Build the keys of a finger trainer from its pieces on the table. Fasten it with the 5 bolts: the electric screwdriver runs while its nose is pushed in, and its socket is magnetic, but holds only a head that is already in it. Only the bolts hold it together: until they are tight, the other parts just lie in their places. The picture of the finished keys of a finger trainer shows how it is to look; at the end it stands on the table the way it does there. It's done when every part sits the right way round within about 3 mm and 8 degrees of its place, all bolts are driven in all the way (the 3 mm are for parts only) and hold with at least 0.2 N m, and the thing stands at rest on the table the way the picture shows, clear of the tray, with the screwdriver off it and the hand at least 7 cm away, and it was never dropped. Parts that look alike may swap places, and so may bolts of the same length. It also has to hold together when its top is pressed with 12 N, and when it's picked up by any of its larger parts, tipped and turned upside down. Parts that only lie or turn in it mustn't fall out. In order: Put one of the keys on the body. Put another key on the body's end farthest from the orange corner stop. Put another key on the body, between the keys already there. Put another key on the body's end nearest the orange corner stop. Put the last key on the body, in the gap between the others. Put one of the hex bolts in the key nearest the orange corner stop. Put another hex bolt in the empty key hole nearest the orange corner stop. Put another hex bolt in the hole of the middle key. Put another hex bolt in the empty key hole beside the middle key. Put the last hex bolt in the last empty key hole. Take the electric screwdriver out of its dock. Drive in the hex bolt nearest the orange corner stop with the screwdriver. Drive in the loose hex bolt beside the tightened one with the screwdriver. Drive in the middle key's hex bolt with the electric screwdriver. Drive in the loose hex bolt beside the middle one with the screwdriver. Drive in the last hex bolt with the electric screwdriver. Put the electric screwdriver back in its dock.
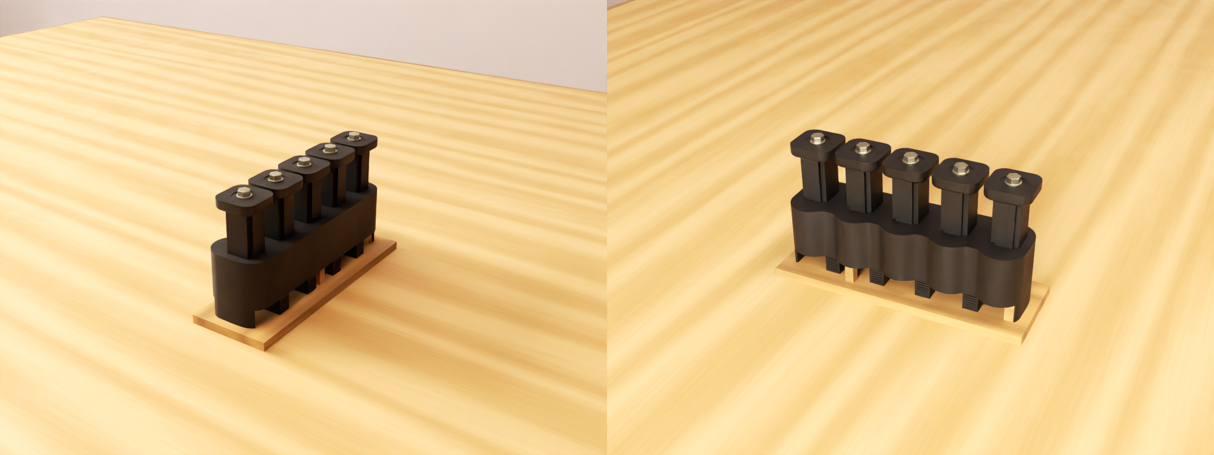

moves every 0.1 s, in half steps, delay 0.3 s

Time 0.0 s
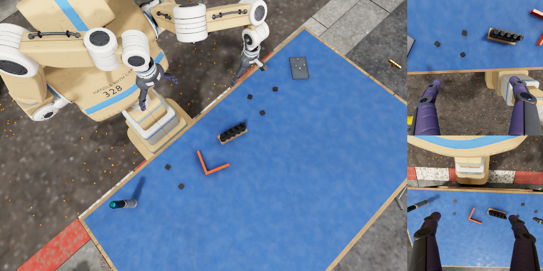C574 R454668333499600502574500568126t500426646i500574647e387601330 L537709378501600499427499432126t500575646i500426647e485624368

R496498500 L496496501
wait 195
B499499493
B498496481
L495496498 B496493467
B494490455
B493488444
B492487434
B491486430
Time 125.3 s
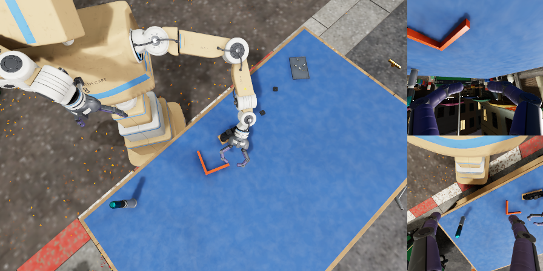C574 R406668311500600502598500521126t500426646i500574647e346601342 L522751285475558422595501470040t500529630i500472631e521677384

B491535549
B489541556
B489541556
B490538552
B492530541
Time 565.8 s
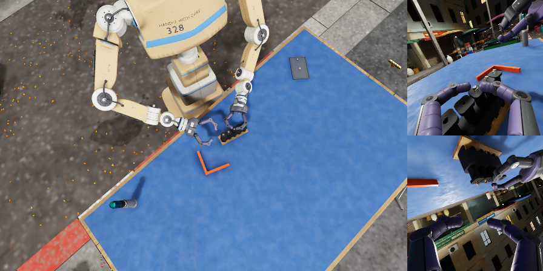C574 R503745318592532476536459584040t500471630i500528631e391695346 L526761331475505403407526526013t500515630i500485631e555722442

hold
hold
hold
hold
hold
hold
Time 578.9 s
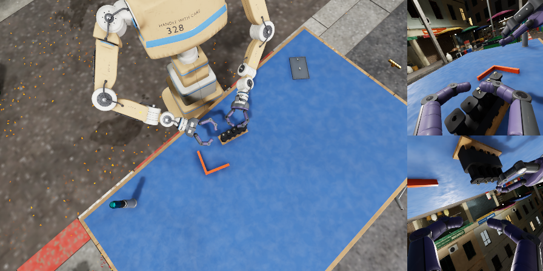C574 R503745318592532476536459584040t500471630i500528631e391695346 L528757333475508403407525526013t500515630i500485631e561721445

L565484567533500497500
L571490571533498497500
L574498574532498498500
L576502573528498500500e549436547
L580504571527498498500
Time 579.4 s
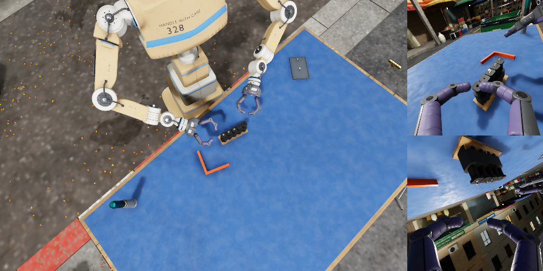C574 R503745318592532476536459584040t500471630i500528631e391695346 L543751349477536410407519531013t500515630i500485631e584708457

L582506571527498498500
L575508569525498499500
L571510571525498499500
L574510572525498499500
L574510572525498499500
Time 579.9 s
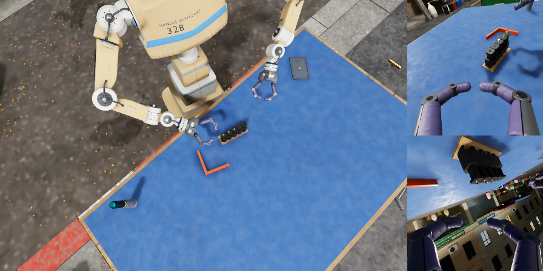C574 R503745318592532476536459584040t500471630i500528631e391695346 L564753369480558421406513533013t500515630i500485631e596692472

L576512573525498497500
L576516571523496497500
L575518569525496497500e504472516
L573520570525496497500
L573520570525496497500
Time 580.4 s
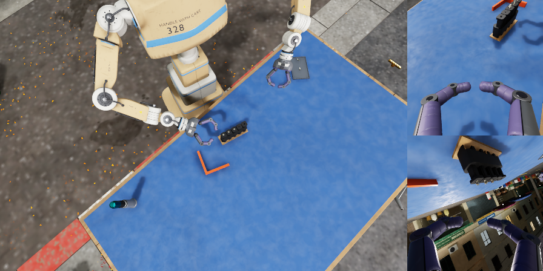C574 R503745318592532476536459584040t500471630i500528631e391695346 L584757388483574435406508533013t500515630i500485631e599681483

L571520571526496496500
L570522569528496495500
L572526566530496495500
L567528561532494494500
L562530557532494494500
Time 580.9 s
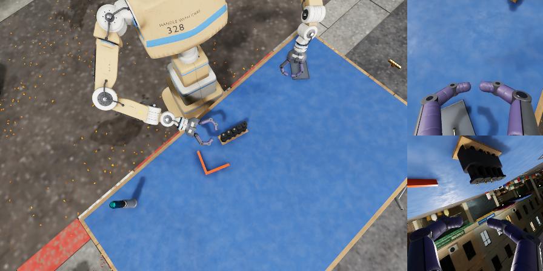C574 R503745318592532476536459584040t500471630i500528631e391695346 L605764408488587453405503530013t500515630i500485631e600676487

L557536553533494491500
L547540544531494492500
L534538532525496492500
L521534522519498494500
L509528512513498495500
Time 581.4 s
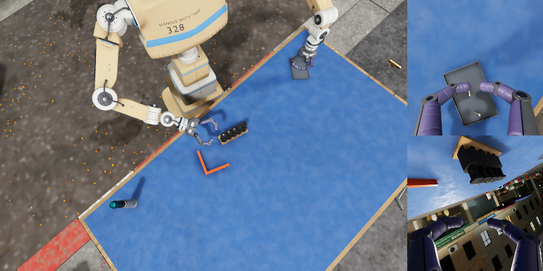C574 R503745318592532476536459584040t500471630i500528631e391695346 L622773423493597476404500526013t500515630i500485631e600678479

L502522506
L499514503
L496506501
hold
hold
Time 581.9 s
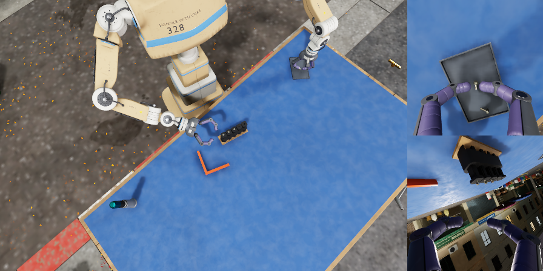C574 R503745318592532476536459584040t500471630i500528631e391694346 L628782428497600491403500524013t500515630i500485631e599683469

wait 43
L498498501
L497500499
L496500500
hold
hold
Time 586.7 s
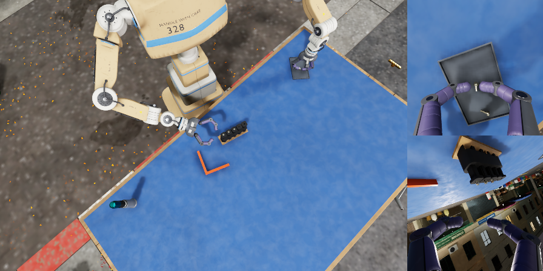C574 R503745318592532476536459584040t500471630i500528631e391695346 L628784428498600491403500524013t500515630i500485631e599684468

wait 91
Lt500495500i500506499
hold
hold
Lt500496500i500505500
Lt500500499i500502499
Lt500500498i500503498
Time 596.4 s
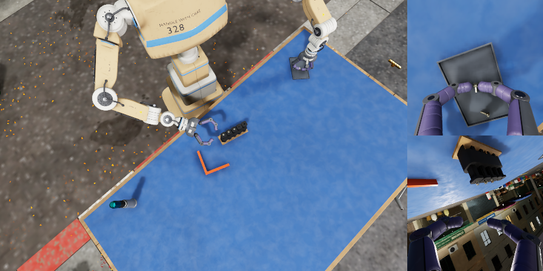C574 R503745318592532476536459584040t500471630i500528631e391695346 L628784428498600491403500524009t500513630i500487631e598684468

L496498501
Lt500497499i500504498
hold
hold
hold
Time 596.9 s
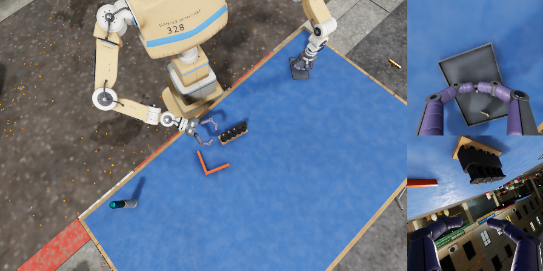C574 R503745318592532476536459584040t500471630i500528631e391695346 L628784428498600491403500524004t500511629i500491630e598684468

Lt500498499
hold
hold
hold
hold
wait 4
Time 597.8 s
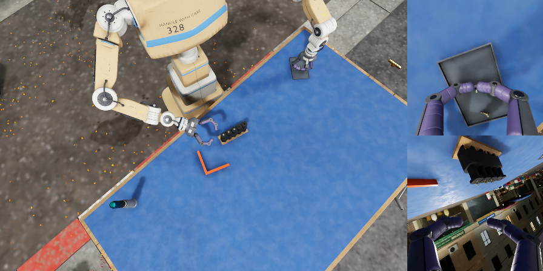C574 R503745318592532476536459584040t500471630i500528631e391695346 L628784428498600491403500524003t500511630i500491630e598684468

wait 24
Lt500499500
Li500505498
hold
hold
hold
hold
Li500503498
Lt500499500i500501499
Lt500501500i500499500
Lt500503500i500497500
Lt500505500i500495500
hold
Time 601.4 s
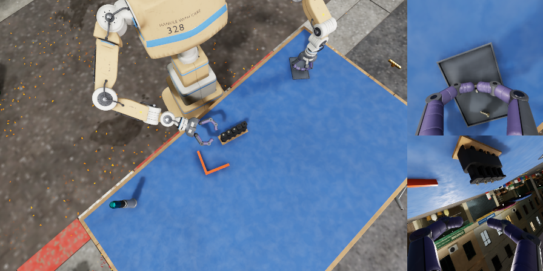C574 R503745318592532476536459584040t500471630i500528631e391695346 L628784428498600491403500524003t500511630i500491630e598684468

Lt500502500i500496500
hold
hold
hold
hold
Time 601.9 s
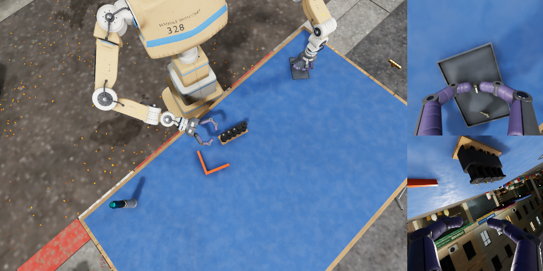C574 R503745318592532476536459584040t500471630i500528631e391695346 L628784428498600491403500524013t500516630i500486630e598684468

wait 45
L496496501500498500500
L496496501501488502500
L496496501503482501500e499496487
L496496501503482501500
L496496501502486499500
L496496501500492500500
hold
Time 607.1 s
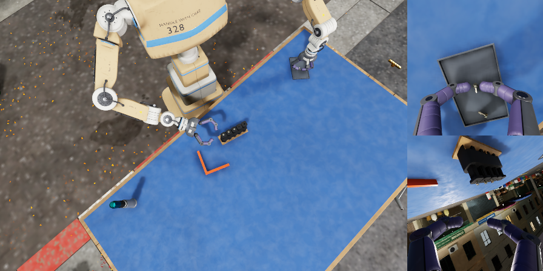C574 R503745318592532476536459584040t500471630i500528631e391695346 L628784428498600492401499517014t500516630i500485631e598684467

hold
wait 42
Lt500494500i500505500
hold
Li500505500
Lt500496500i500505500
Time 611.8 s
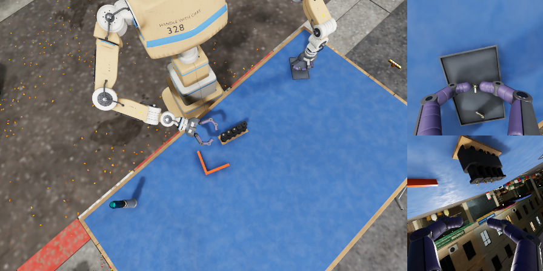C574 R503745318592532476536459584040t500471630i500528631e391695346 L628784428498600492401499510014t500516630i500485631e598684467

Lt500501499i500501499
Lt500500499i500503498
Lt500500498
Lt500497499i500504499
Li500503499
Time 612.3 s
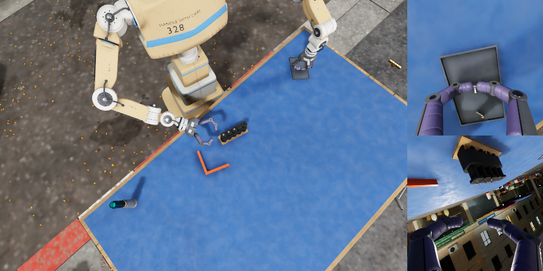C574 R503745318592532476536459584040t500471630i500528631e391695346 L628784428498600492401499510004t500511630i500490631e598684467

hold
Lt500498499
hold
hold
hold
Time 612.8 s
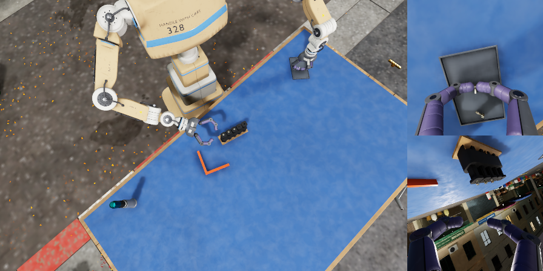C574 R503745318592532476536459584040t500471630i500528631e391695346 L628784428498600492401499510003t500510630i500490630e598684467

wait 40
L496494501
L496490501
L496486501
L493478498500502500500
L486468493500506500500
L476458482500508500500
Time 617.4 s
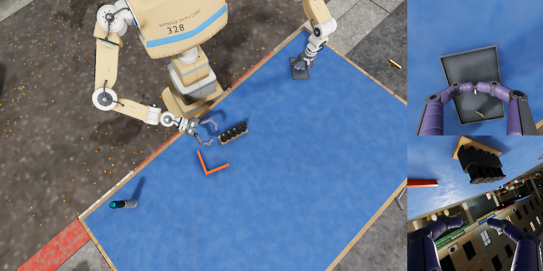C574 R503745318592532476536459584040t500471630i500528631e391695346 L628783428498600492401499510003t500510630i500490630e599683468

L463452465500512500500
L450450449499518498500
L440452440501520497500
L433458434502518499500
L427462430500516500500
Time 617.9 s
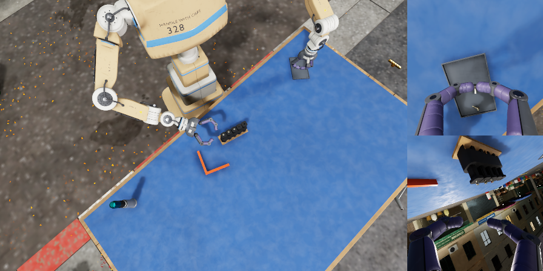C574 R503745318592532476536459584040t500471630i500528631e391695346 L623775424498600492401499516003t500510630i500490630e600679470

L423466431500516500500
L423466431500514500500e486490437
L423468430500514500500
L422470428498514501500t500499500
L423472430496512501500
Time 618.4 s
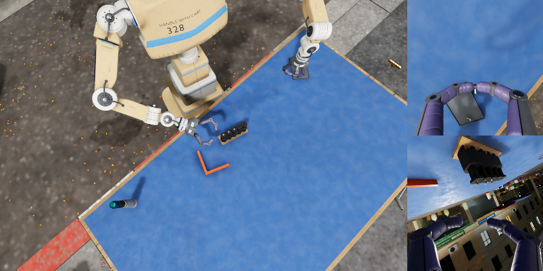C574 R503745318592532476536459584040t500471630i500528631e391695346 L605765406498600492405501532003t500510630i500490630e599676460

L423474431494512502500i500504498
L427474430490512502500t500498499
L427476430487512501500
L425478431484512502500e473494455
L429482436478510504500
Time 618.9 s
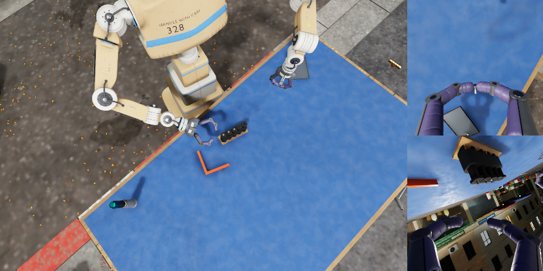C574 R503745318592532476536459584040t500471630i500528631e391694346 L587758388497600491410501543003t500510630i500491630e593675443

L430484437471508507500
L434488442463508510500
L437490445459506512500
L443490447455504511500
L443490449453502512500
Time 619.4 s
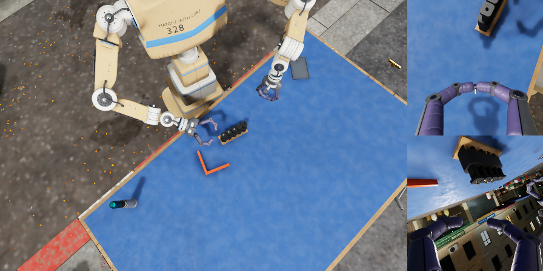C574 R503745318592532476536459584040t500471630i500528631e391694346 L565752367492596473415508552003t500510630i500491630e588675435

L447494454453502512500e503548535
L451496459453500512500
L452500461452500515500
L455502462452500515500
L463504465451500513500
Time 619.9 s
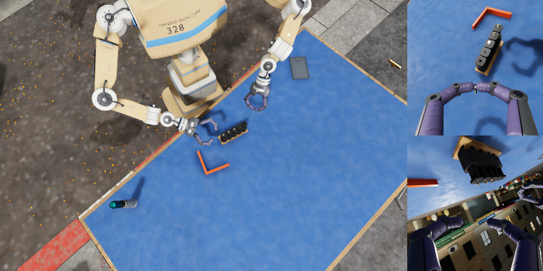C574 R503745318592532476536459584040t500471630i500528631e391694346 L550750353482580443415518550003t500510630i500491630e588686441

L467510470451500513500
L471514475451500513500
L474518478453498512500e442568501
L481522484457498511500
L485522489462498508500
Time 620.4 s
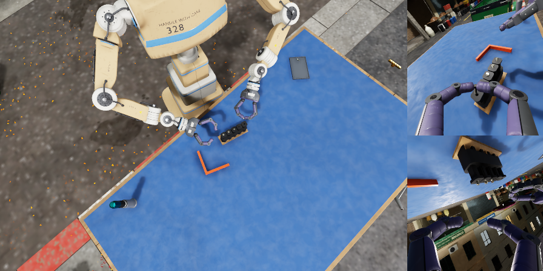C574 R503745318592532476536459584040t500471630i500528631e391694346 L536750340473544414413526541002t500510630i500491630e582703448

L491522495471498507500
L496520500483498505500t500498499
L497514503492500501500
L499508503
hold
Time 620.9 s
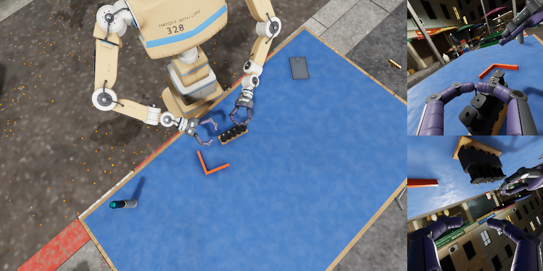C574 R503745318592532476536459584040t500471630i500528631e391695346 L531755335471509405410530530001t500509630i500492630e567718447

hold
hold
hold
hold
hold
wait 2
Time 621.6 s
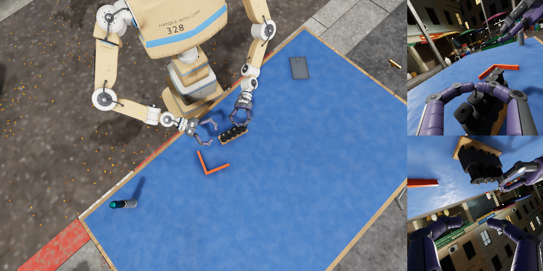C574 R503745318592532476536459584040t500471630i500528631e391695346 L531758335471506404409531529001t500509630i500492630e563720446

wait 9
Li500502499
hold
hold
Lt500498499
hold
hold
Li500503499
hold
hold
hold
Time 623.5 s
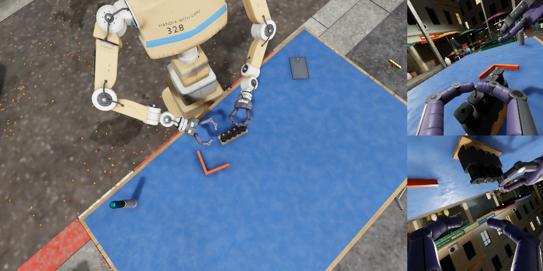C574 R503745318592532476536459584040t500471630i500528631e391695346 L531758335471506404409531529001t500509630i500492630e563720446

hold
hold
hold
hold
hold
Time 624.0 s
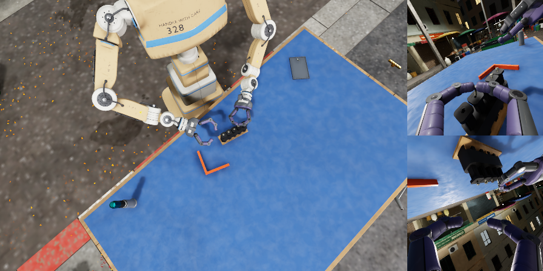C574 R503745318592532476536459584040t500471630i500528631e391695346 L531758335471506404409531529001t500509630i500492630e563720446

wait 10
Li500503498
hold
hold
hold
hold
hold
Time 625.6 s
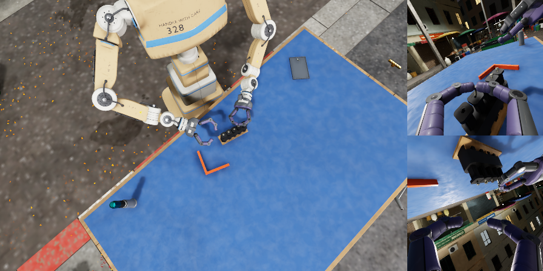C574 R503745318592532476536459584040t500471630i500528631e391695346 L531758335471506404409531529001t500509630i500492630e563720446

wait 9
L501496504498498501500
L502498506498494501500
L501498504500492500500
L501498502
L501500502
L501500502498500501500
L500500500
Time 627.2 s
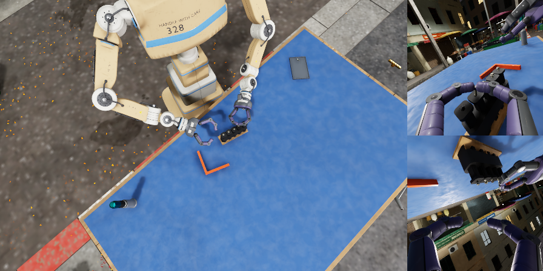C574 R503745318592532476536459584040t500471630i500528631e391695346 L531758335474505403408530526001t500509630i500492630e562721447

hold
hold
hold
hold
hold
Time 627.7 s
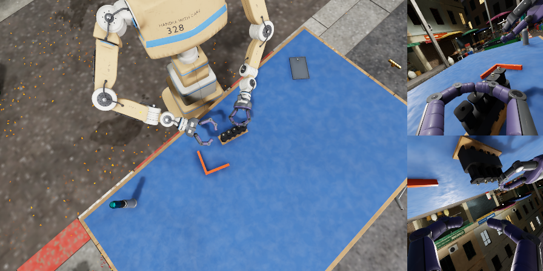C574 R503745318592532476536459584040t500471630i500528631e391695346 L531759335475504403408530525000t500508629i500493629e561722447

hold
hold
hold
hold
hold
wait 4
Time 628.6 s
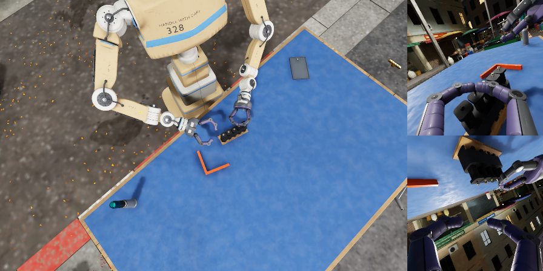C574 R503745318592532476536459584040t500471630i500528631e391695346 L531759335475504403408530525000t500508629i500493629e561722447

hold
hold
hold
hold
hold
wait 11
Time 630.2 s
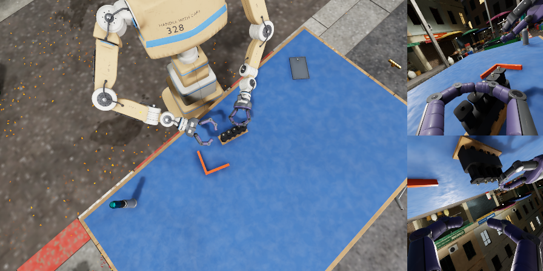C574 R503745318592532476536459584040t500471630i500528631e391695346 L531759335475504403408530525000t500508629i500493629e561722447

hold
hold
hold
hold
hold
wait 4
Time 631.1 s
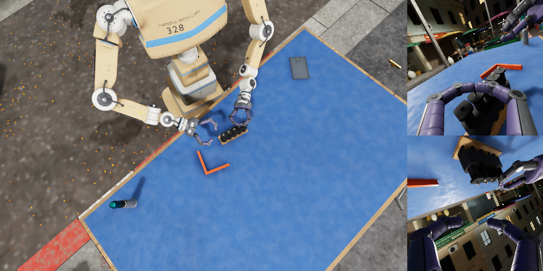C574 R503745318592532476536459584040t500471630i500528631e391695346 L531759335475504403408530525000t500508629i500493629e561722447

hold
hold
hold
hold
hold
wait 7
